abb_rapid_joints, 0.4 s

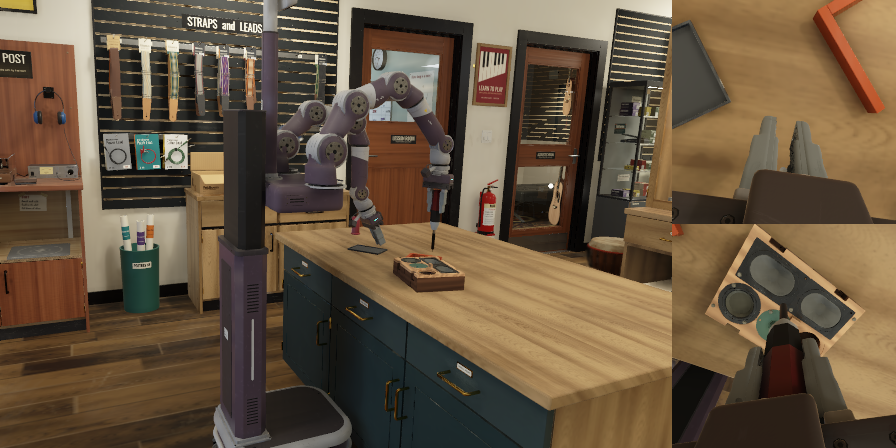R joints -1 30 25 84 1 42 -34, 495 -176 258, -1 2 -100, 56 -83 -2, 31. L joints -6 43 44 91 -1 -26 7, 467 145 74, 44 -6 -89, -2 -100 5, 15. Torso joints 796. Base. Camera -626 -1690 554, 43 88 -19, 90 -43 3
T_ROB_R: MoveAbsJ [-1.2,29.5,24.6,84.2,1.5,41.8,-34.1], vmax, fine, tool0;
T_ROB_R: g_MoveTo 31.5;
T_ROB_L: MoveAbsJ [-5.8,43.4,44.4,91.4,-1.2,-25.8,6.8], vmax, fine, tool0;
T_ROB_L: g_MoveTo 14.7;
Set_torso [795.8];
Set_base [0.0,0.0,0.0];

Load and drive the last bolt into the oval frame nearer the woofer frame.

T_ROB_R: MoveAbsJ [8.0,33.4,23.2,79.8,0.6,43.4,-33.1], vmax, fine, tool0;
T_ROB_R: g_MoveTo 0.0;
T_ROB_L: MoveAbsJ [6.6,54.2,31.5,78.7,0.4,9.1,9.8], vmax, fine, tool0;
Set_base [-0.1,0.1,0.0];
